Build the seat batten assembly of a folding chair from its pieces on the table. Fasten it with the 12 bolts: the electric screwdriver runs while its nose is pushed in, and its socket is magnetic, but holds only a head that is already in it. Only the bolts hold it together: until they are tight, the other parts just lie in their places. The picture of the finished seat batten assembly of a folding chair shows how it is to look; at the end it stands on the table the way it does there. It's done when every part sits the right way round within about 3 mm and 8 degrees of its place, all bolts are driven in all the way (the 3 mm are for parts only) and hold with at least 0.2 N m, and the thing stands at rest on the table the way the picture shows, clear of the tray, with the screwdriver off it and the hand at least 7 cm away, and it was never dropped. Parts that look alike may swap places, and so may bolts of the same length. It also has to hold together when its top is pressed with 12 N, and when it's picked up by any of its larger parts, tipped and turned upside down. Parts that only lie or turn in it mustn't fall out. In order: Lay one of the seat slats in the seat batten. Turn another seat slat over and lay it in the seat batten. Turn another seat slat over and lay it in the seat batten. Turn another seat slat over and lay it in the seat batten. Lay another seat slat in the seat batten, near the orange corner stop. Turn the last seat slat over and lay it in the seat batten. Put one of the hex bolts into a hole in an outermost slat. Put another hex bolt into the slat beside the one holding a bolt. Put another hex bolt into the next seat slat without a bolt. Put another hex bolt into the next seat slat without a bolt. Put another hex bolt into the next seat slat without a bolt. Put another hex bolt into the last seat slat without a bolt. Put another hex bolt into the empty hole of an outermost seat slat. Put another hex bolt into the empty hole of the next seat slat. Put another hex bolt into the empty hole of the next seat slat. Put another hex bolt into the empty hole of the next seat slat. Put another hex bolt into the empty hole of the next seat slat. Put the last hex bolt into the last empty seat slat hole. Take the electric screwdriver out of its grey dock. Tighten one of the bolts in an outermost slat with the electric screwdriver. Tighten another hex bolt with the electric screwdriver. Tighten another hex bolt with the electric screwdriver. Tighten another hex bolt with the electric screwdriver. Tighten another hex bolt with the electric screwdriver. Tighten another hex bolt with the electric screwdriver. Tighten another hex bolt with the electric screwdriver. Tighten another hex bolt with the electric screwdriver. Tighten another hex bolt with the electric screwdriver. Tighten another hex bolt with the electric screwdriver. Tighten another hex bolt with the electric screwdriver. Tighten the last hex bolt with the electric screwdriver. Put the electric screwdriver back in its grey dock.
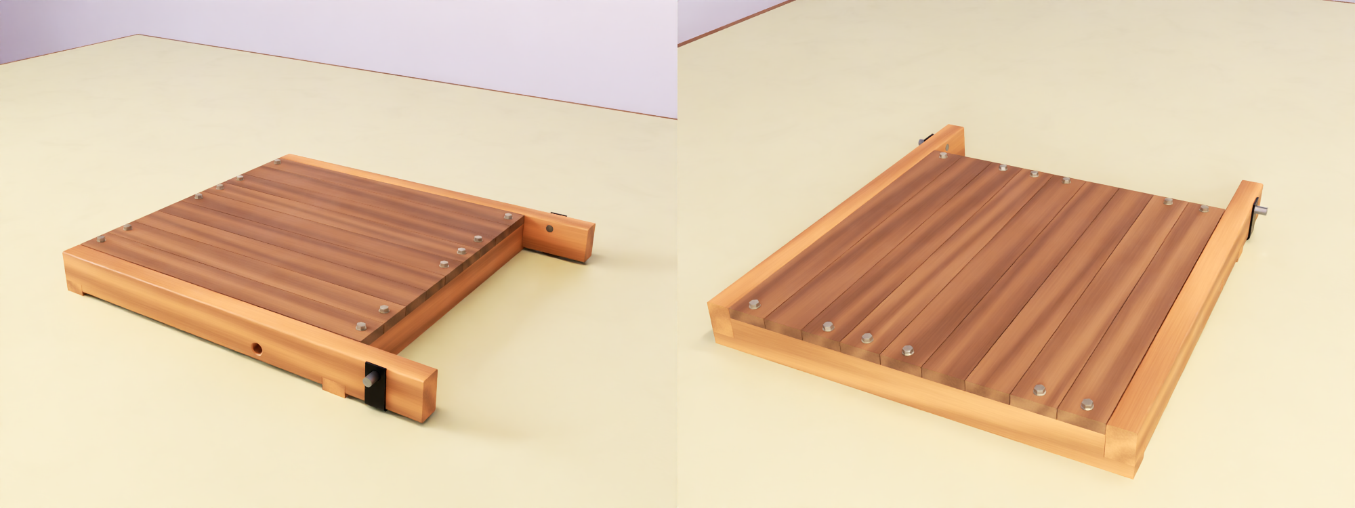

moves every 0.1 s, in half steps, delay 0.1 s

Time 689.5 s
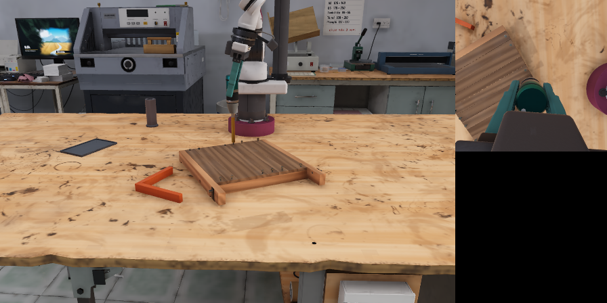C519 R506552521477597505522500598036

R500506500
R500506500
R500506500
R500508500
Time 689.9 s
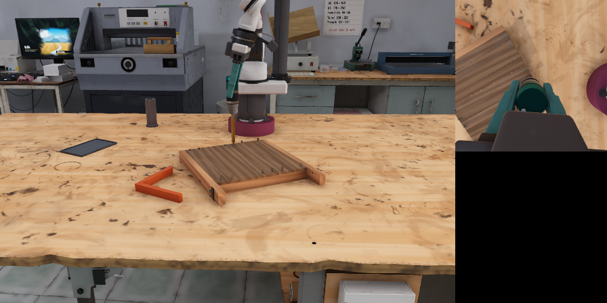C519 R506552521477597506521499598036

hold
R500506500
hold
R500506500
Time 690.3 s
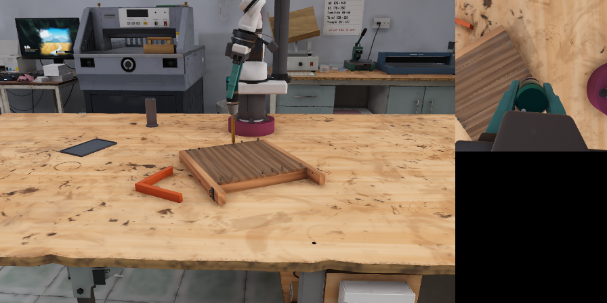C519 R506552521477597506521499598036

hold
hold
hold
R500506500
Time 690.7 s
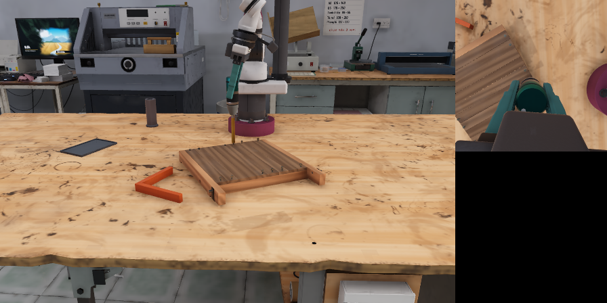C519 R506553521477597506521499598036

hold
hold
R498506501
hold
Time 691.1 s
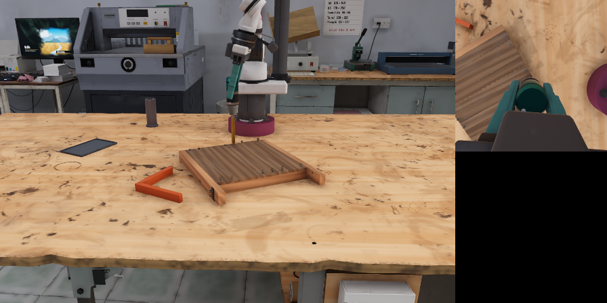C519 R507553521477597506521499598036

R500506500
hold
hold
hold
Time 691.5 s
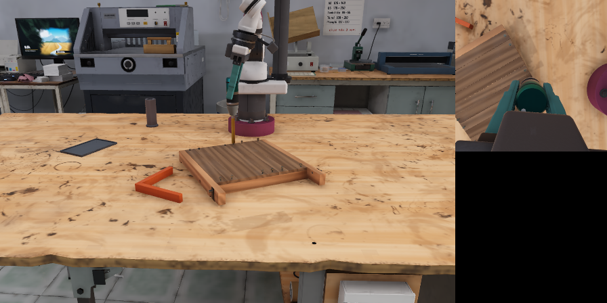C519 R506553521477597506521499598036

hold
R500506500
hold
hold
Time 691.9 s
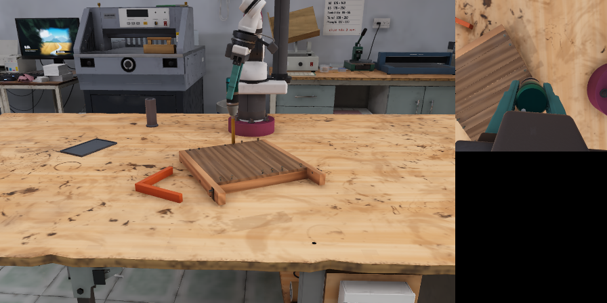C519 R507553521477597506521499598036

hold
R500506500
hold
hold
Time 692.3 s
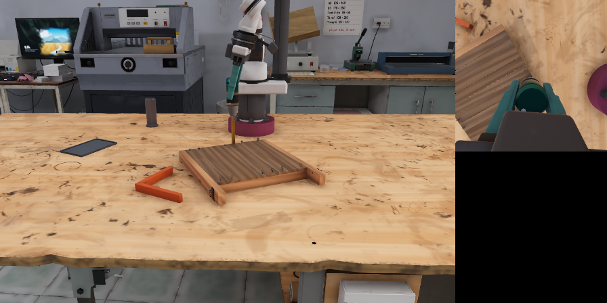C519 R507553521477597506521499598036

R498506501
hold
R500506500
hold
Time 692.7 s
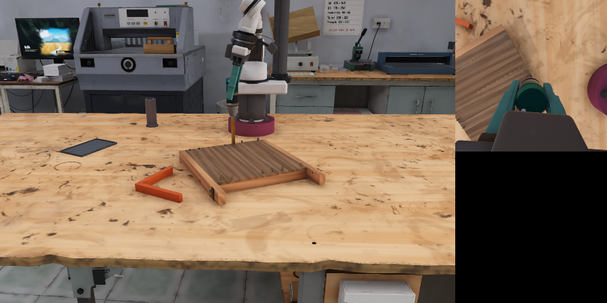C519 R506553521477597506521499598036

hold
hold
hold
R500506500
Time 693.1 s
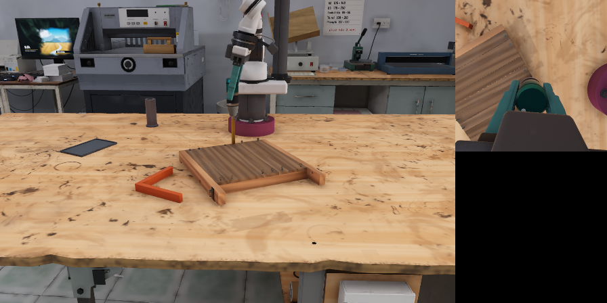C519 R507554521477597506521499598036

hold
hold
R498506501
hold
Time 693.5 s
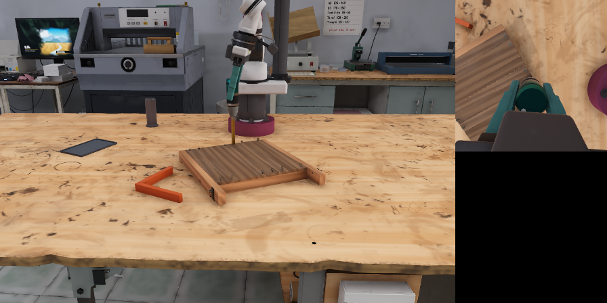C519 R507554521477597506521499598036

hold
hold
hold
hold
